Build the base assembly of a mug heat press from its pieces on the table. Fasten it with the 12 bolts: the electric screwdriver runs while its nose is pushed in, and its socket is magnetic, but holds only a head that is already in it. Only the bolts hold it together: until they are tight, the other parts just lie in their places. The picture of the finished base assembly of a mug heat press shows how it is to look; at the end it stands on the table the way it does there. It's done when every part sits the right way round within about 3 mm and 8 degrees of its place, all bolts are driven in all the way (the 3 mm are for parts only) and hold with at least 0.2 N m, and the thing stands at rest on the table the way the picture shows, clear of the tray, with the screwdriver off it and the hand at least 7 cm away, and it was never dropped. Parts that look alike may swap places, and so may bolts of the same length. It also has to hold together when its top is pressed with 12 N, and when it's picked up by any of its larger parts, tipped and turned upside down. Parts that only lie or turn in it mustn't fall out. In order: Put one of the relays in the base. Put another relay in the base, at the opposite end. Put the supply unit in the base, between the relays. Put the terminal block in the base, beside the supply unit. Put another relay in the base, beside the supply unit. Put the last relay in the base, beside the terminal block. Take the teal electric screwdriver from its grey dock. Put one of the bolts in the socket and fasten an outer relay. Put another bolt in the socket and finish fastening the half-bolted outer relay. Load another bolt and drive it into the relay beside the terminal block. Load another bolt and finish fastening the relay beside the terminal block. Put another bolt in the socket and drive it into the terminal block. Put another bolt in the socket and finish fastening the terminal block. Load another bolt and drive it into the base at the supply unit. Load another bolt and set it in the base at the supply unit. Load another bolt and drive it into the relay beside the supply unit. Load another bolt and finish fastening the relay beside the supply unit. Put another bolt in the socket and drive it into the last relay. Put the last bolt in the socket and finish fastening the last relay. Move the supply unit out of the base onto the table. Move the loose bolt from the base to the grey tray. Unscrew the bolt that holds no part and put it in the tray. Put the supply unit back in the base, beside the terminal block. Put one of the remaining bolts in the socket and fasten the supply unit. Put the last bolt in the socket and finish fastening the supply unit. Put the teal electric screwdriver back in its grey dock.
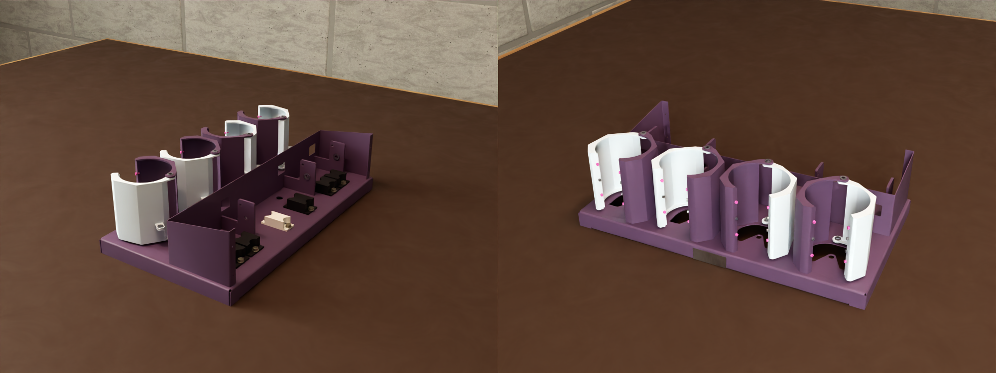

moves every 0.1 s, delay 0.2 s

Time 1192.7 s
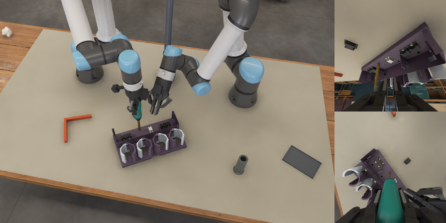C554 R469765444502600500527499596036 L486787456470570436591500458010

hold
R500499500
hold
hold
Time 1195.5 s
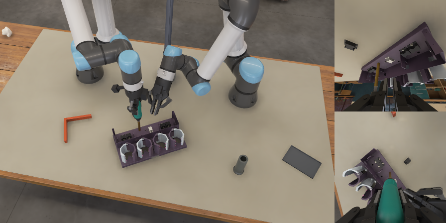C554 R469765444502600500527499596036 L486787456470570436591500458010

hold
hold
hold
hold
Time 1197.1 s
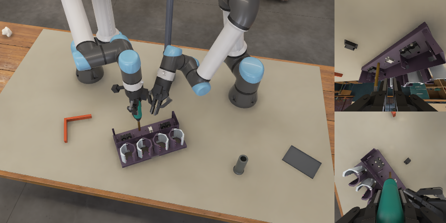C554 R469765444502600500527499596036 L486787456470570436591500458010

hold
hold
hold
hold
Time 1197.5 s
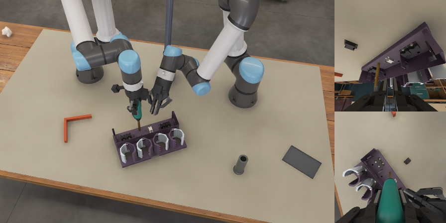C554 R469765444502600500527499596036 L486787456470570436591500458010

hold
hold
hold
hold
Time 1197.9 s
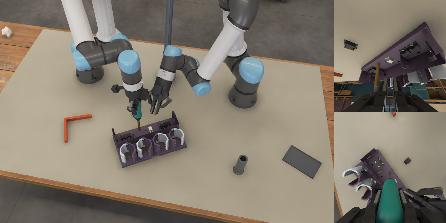C554 R469765444502600500527499596036 L486787456470570436591500458010

hold
hold
hold
hold
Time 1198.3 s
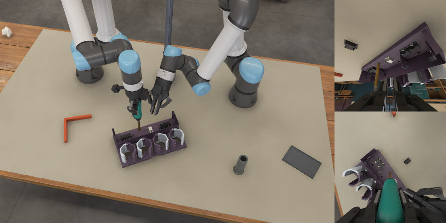C554 R469765444502600500527499596036 L486787456470570436591500458010

hold
hold
hold
R501500501500499501500
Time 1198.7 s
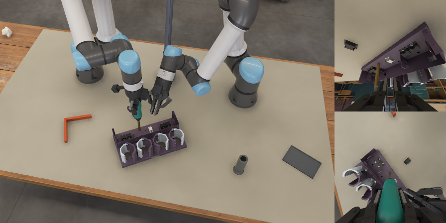C554 R469765444502600500527499596036 L486787456470570436591500458010

R502500501500494501500
R501500500500488500500
R500500500500486500500
R500500501500486500500
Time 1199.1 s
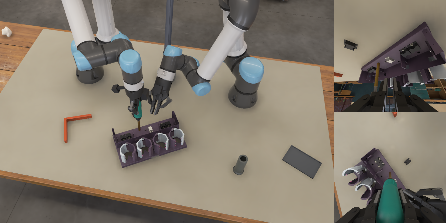C554 R470765444501600500523500597036 L486787456470570436591500458010

R499500501500487500500
R499500500501487500500
R499499500500486500500
R501499501500505500500
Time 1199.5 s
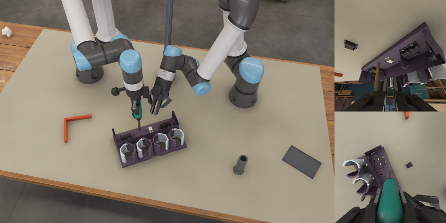C554 R470765445502600500502499600036 L486787456470570436591500458010

hold
hold
hold
hold
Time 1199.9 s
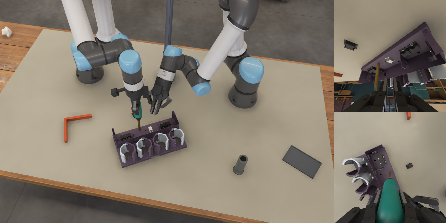C554 R470765445501600500502500600036 L486787456470570436591500458010

R500499500
hold
hold
hold
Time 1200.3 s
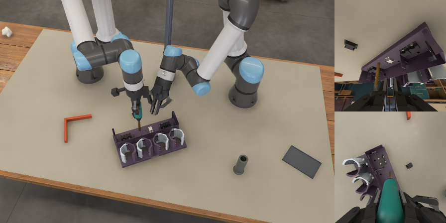C554 R470765445502600500502500600036 L486787456470570436591500458010

hold
hold
hold
hold
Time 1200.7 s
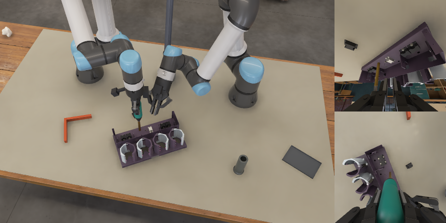C554 R470765445502600500502499600036 L486787456470570436591500458010

hold
hold
hold
hold
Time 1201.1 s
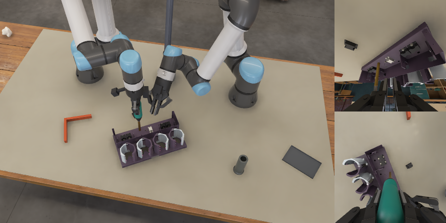C554 R470765445502600500502499600036 L486787456470570436591500458010

hold
hold
hold
hold
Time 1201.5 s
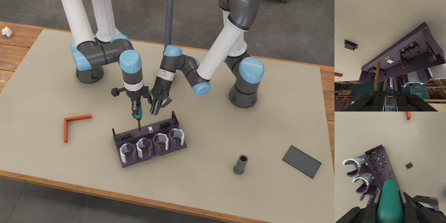C554 R470765445502600500502499600036 L486787456470570436591500458010

hold
hold
hold
hold
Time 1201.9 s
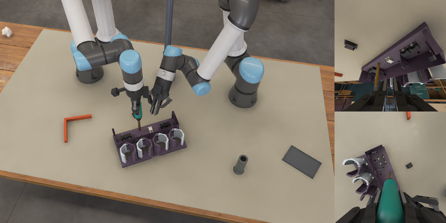C554 R470765445502600500502499600036 L486787456470570436591500458010

hold
hold
hold
hold
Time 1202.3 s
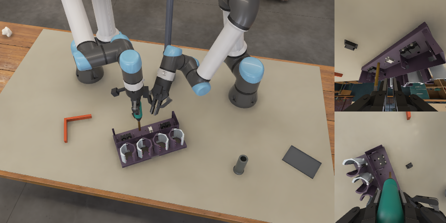C554 R470765445502600500502499600036 L486787456470570436591500458010

hold
hold
hold
R499499499501502500500
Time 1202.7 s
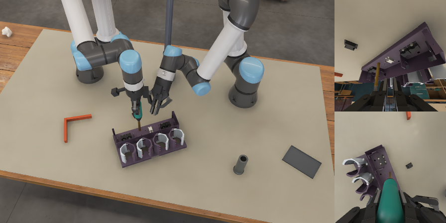C554 R470765445502600500502499600036 L486787456470570436591500458010

R499499499501503500500
hold
R500500500
hold
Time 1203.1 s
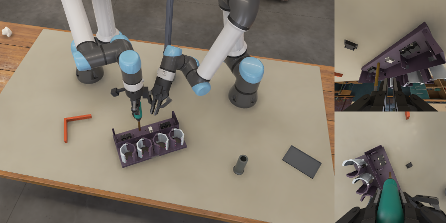C554 R469765444502600501504499600036 L486787456470570436591500458010

hold
R500500500
hold
hold
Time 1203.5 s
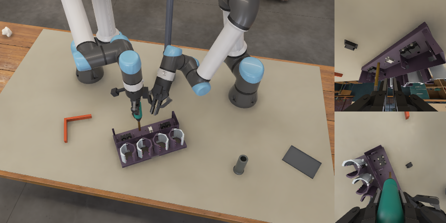C554 R469765444502600501504499600036 L486787456470570436591500458010

hold
hold
hold
hold
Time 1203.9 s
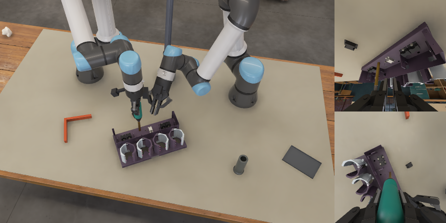C554 R469766444502600501504499600036 L486787456470570436591500458010

hold
hold
hold
hold
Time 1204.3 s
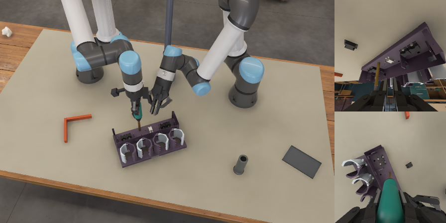C554 R469766444502600501504499600036 L486787456470570436591500458010

hold
hold
hold
hold
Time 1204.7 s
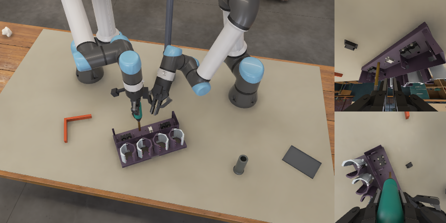C554 R469766444502600501504499600036 L486787456470570436591500458010

hold
hold
hold
hold
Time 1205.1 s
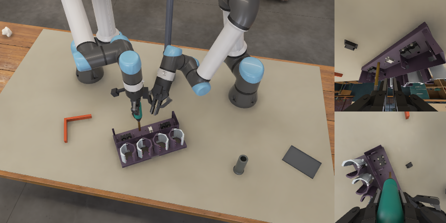C554 R469766444502600501504499600036 L486787456470570436591500458010

hold
hold
hold
hold
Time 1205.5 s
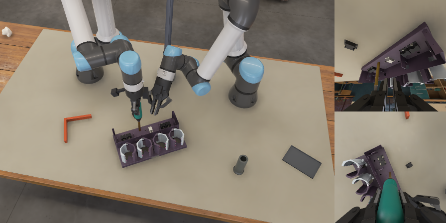C554 R469766444502600501504499600036 L486787456470570436591500458010

hold
hold
hold
hold
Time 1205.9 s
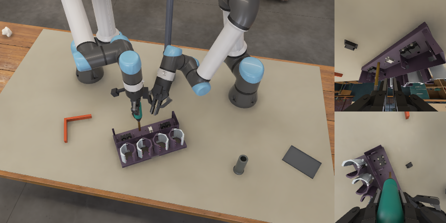C554 R469766444502600501504499600036 L486787456470570436591500458010

hold
hold
hold
hold
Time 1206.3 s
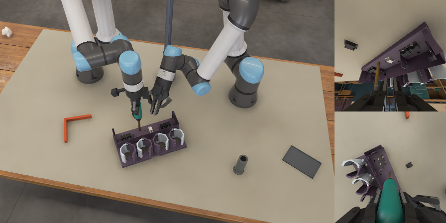C554 R469766444502600501504499600036 L486787456470570436591500458010

hold
hold
hold
hold
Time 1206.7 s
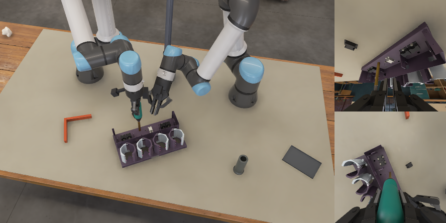C554 R469766444502600501504499600036 L486787456470570436591500458010

hold
hold
R500499500500499500500
R500499500500497500500
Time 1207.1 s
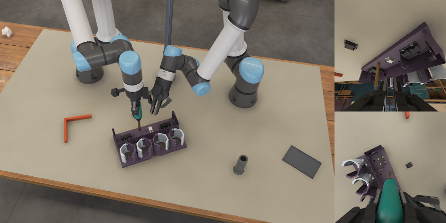C554 R469766444502600501504499600036 L486787456470570436591500458010

R500498500500494500500
R500498500500493500500
R500498500500493500500
R500498500500494500500
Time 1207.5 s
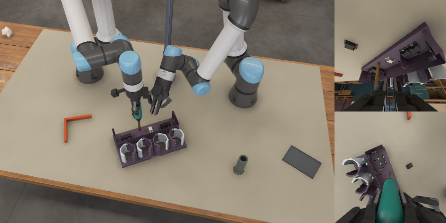C554 R469766444502600501499499600036 L486787456470570436591500458010

R500498500500496500500
hold
hold
hold
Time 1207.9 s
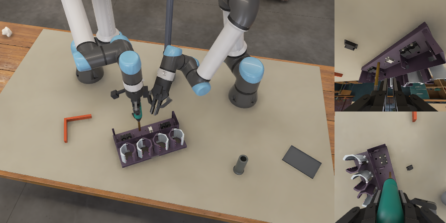C554 R469766444502600501491499600036 L486787456470570436591500458010

hold
hold
hold
hold
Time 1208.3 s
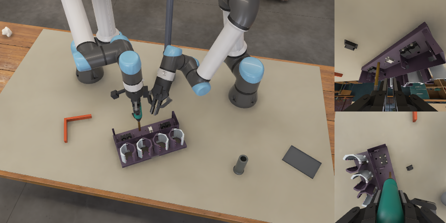C554 R469766444502600501491499600036 L486787456470570436591500458010

hold
hold
hold
R500498500500499500500
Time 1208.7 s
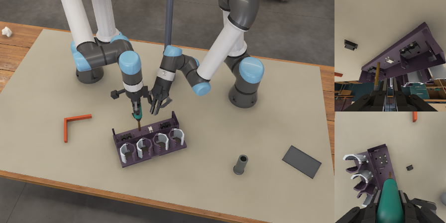C554 R469766444502600501491499600036 L486787456470570436591500458010

R500498500500496500500
R500498500500494500500
R500498500500493500500
R500498500500493500500
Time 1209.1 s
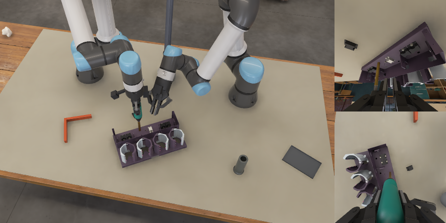C554 R469766444502600502488499599036 L486787456470570436591500458010

R500498500500494500500
R500498500500496500500
hold
hold
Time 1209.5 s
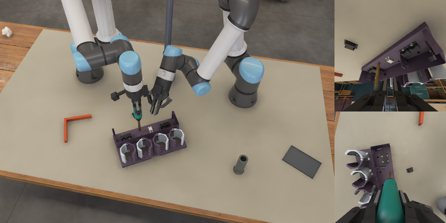C554 R469766444502600502478499598036 L486787456470570436591500458010

hold
hold
hold
hold
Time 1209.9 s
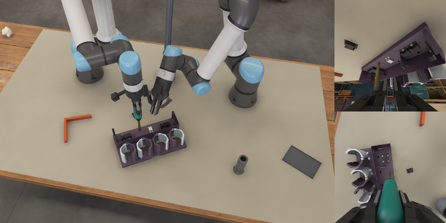C554 R469766444502600502477499597036 L486787456470570436591500458010

hold
hold
hold
R500498500500499500500
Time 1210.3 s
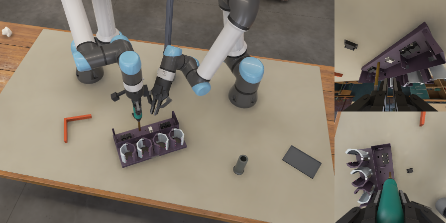C554 R469766444502600502477499597036 L486787456470570436591500458010

R500498501500497500500
R500498501500494500500
R500498500500493500500
R500498500500493500500
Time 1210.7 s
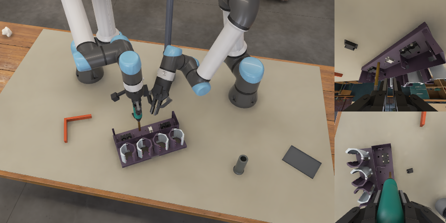C554 R469766445502600502475499597036 L486787456470570436591500458010

R500498500500494500500
R500498500500495500500
hold
hold
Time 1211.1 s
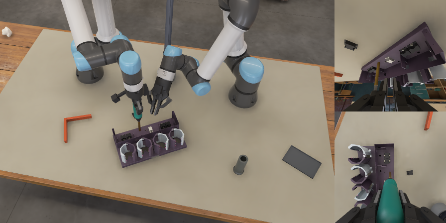C554 R469766445502600502465499594036 L486787456470570436591500458010

hold
hold
hold
hold
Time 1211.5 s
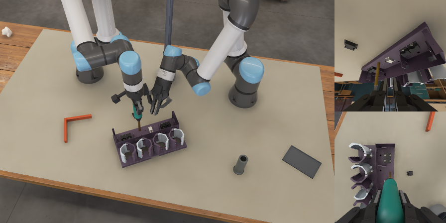C554 R469766445502600502463499593036 L486787456470570436591500458010

hold
hold
hold
hold
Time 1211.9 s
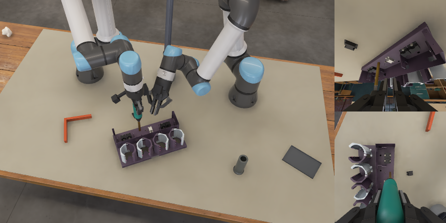C554 R469766445502600502463499593036 L486787456470570436591500458010

hold
hold
R500498500500499500500
R500498500500496500500
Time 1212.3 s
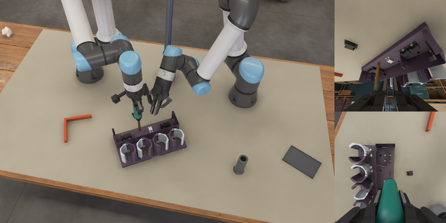C554 R469766445502600502463499593036 L486787456470570436591500458010

R500498501500494500500
R500498501500493500500
R500498500500493500500
R500498500501494500500
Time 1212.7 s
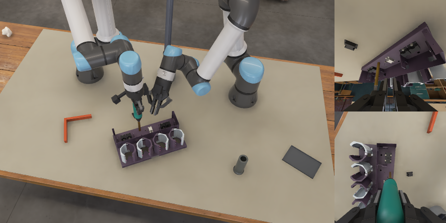C554 R469766445502600502459499591036 L486787456470570436591500458010

R500498500500496500500
hold
hold
hold
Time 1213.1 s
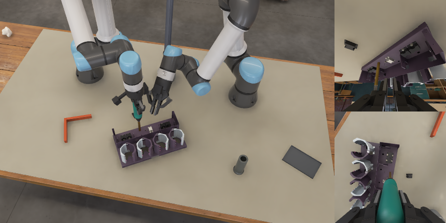C554 R469766445502600502451499587036 L486787456470570436591500458010

hold
hold
hold
hold
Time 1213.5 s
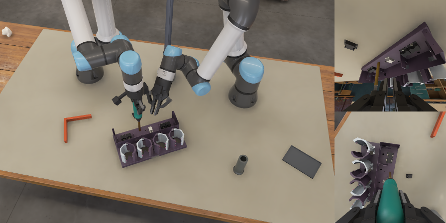C554 R469766445501600502451499587036 L486787456470570436591500458010

hold
hold
hold
hold
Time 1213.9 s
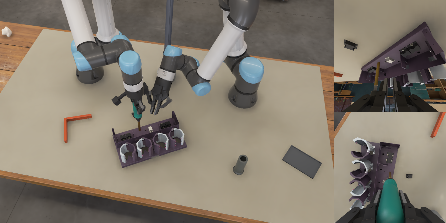C554 R469766445501600502451499587036 L486787456470570436591500458010

hold
hold
hold
hold
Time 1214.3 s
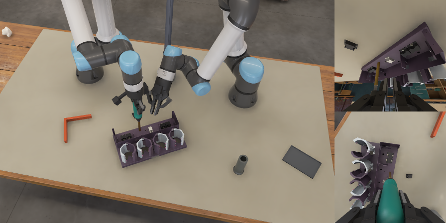C554 R469766445501600502451499587036 L486787456470570436591500458010

hold
hold
hold
hold
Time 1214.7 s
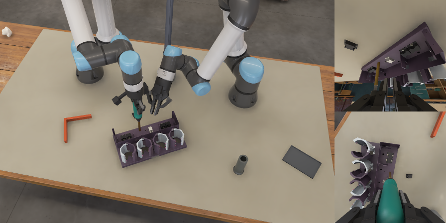C554 R469766445501600502451499587036 L486787456470570436591500458010

hold
hold
hold
hold
